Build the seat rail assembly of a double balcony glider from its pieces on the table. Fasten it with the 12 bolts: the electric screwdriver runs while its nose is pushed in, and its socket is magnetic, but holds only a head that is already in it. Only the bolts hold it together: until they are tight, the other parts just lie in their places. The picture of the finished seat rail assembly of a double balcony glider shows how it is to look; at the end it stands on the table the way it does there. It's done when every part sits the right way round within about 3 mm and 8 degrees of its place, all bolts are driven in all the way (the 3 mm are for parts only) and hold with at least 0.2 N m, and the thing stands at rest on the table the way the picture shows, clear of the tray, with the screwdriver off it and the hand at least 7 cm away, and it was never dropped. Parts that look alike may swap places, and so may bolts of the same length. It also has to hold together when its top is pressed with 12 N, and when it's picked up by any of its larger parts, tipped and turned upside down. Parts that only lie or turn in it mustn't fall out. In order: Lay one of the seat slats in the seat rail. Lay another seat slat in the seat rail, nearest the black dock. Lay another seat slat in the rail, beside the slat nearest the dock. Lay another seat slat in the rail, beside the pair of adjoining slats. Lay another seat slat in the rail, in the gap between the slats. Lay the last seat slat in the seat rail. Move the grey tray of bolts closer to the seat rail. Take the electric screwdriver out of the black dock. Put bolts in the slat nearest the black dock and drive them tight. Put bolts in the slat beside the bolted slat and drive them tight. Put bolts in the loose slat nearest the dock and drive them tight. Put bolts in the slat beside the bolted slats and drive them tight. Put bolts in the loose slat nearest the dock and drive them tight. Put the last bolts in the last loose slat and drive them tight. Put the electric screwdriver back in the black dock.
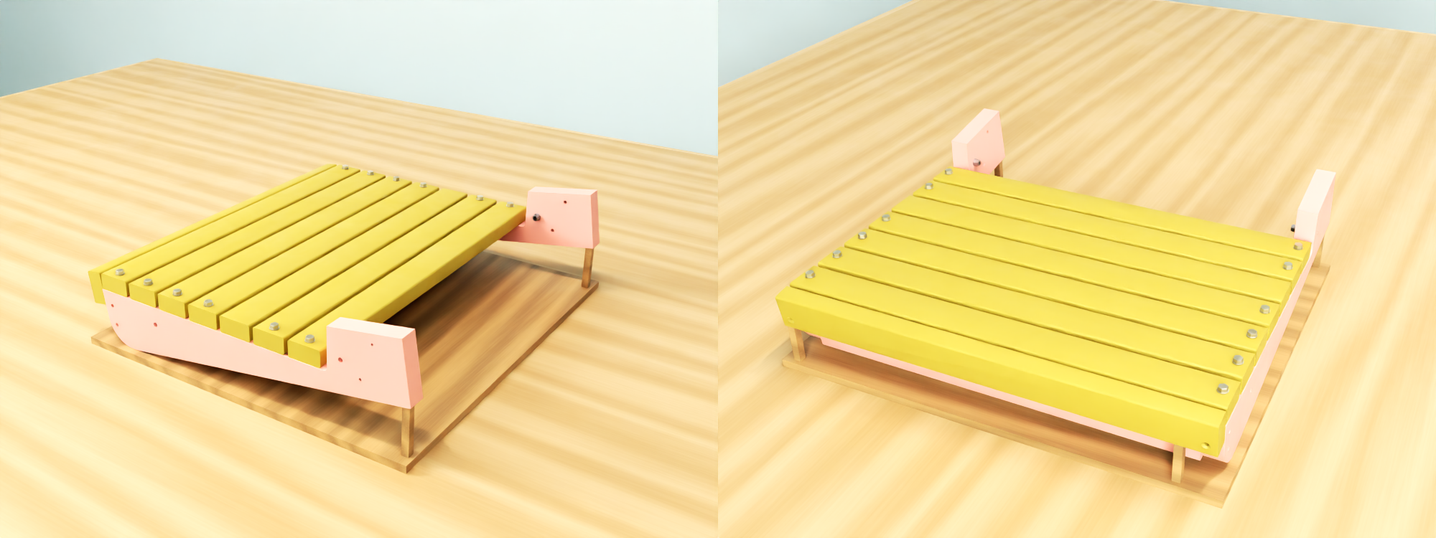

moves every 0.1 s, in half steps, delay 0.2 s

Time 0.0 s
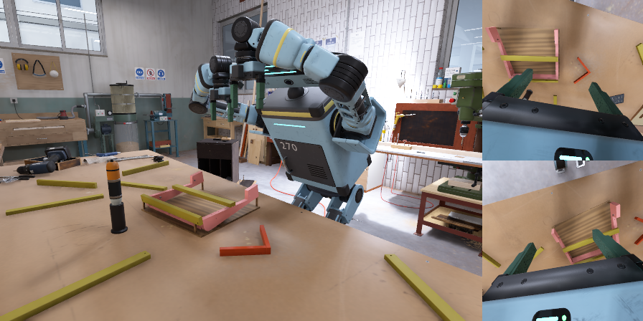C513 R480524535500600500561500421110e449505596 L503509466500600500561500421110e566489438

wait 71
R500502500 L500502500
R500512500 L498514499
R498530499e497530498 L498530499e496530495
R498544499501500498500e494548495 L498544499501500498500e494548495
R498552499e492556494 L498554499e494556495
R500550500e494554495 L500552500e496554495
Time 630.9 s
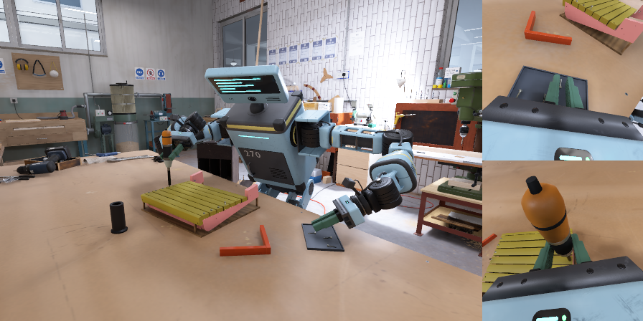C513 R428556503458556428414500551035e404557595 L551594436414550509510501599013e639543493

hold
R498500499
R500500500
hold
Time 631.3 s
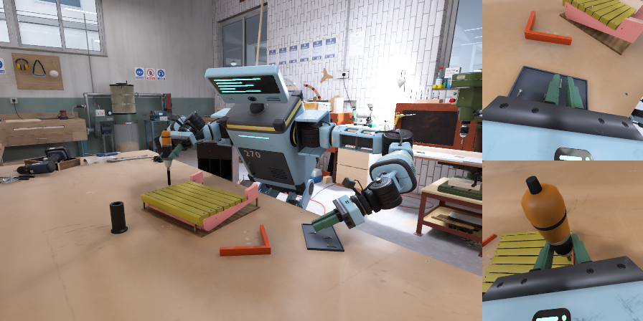C513 R428556503458556428414501551035e404558595 L551594436414550509510501599013e639543493

R502500501
hold
hold
hold
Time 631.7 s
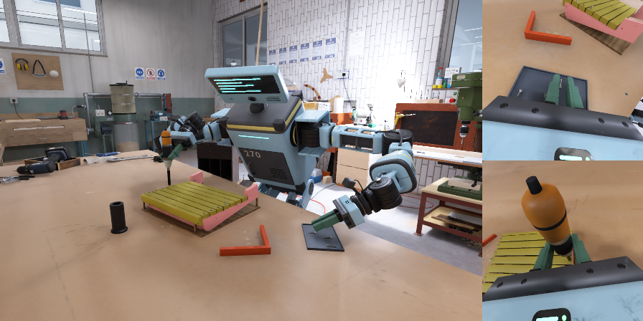C513 R428556503458556428414500551035e404558595 L551594436414550509510501599013e639543493

Re543590470
hold
R497508500
R498506499
R500508500
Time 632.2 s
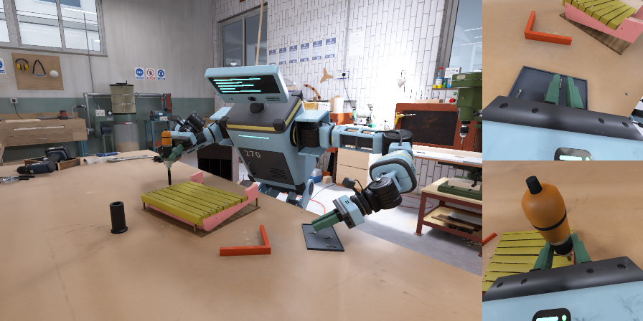C513 R428556503458556429414500551035e410569591 L551594436414550509510500599013e639543492

hold
R498508499
hold
hold
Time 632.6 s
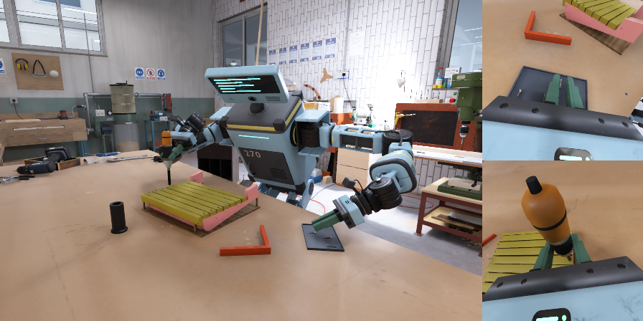C513 R428557503457555429414500551035e410569591 L551594436414550509510501599013e639543492

hold
hold
hold
R500508497
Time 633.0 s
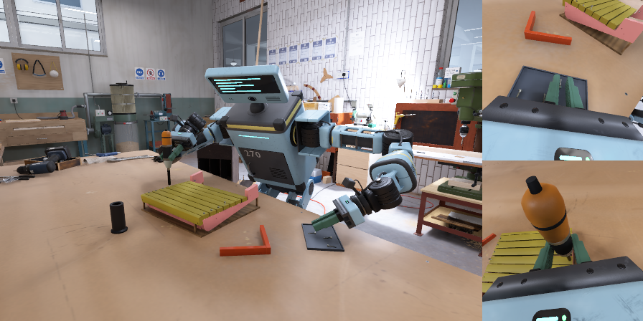C513 R428557503457556429414500551035e410569592 L551594436414550509510501599013e639543492

hold
hold
hold
hold
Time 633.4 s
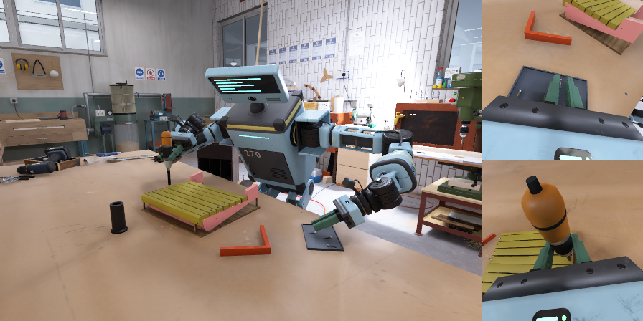C513 R428557503457556429414500551035e410569591 L551594436414550509510501599013e639543492

hold
hold
R500508500
hold
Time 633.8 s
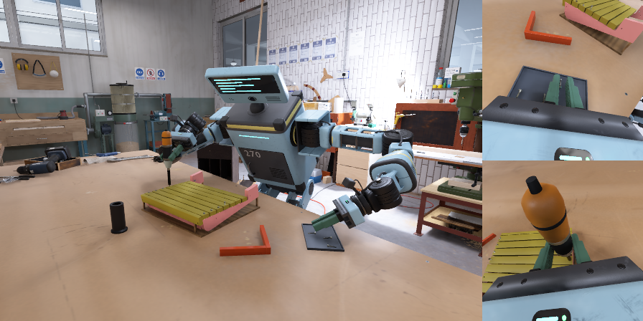C513 R428557503457556429414500551035e410569591 L551594436414550509510501599013e639543492

R500508497
hold
hold
hold
